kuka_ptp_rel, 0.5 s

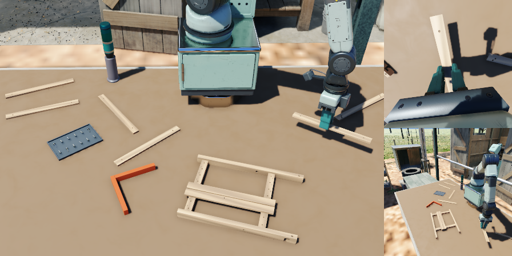R joints -53 49 4 114 -18 16 16, 254 325 70, 5 0 -100, -83 56 -4, 20. Camera 1209 -91 915, -74 0 -67, 1 100 0

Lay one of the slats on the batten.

PTP_REL {A1 -20.05, A2 -11.60, A3 -19.50, A4 5.04, A5 -3.73, A6 1.99, A7 14.63}
GRIP(11.5)
